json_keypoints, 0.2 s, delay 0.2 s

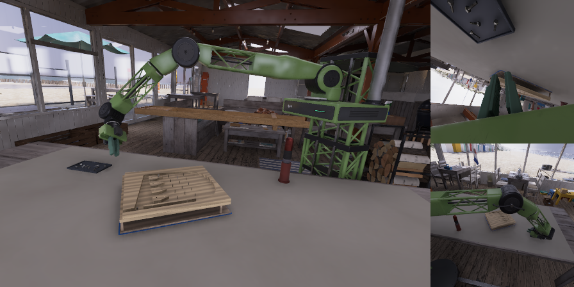R 1050 -87 62, -7 76 -65, -74 -48 -48, 12. Base. Camera 946 877 379, -34 -90 -26, -94 33 5
{"arm": {"points": [1058.1, -178.3, 140.3, 1061.6, -79.8, 70.0, 1038.0, -95.1, 54.6]}, "base": [0.0, 0.0, 0.000]}

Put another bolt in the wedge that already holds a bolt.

{"arm": {"points": [1072.7, -210.0, 128.8, 1083.3, -110.1, 61.2, 1054.4, -119.2, 50.9]}, "base": [-0.1, 0.1, 0.000]}
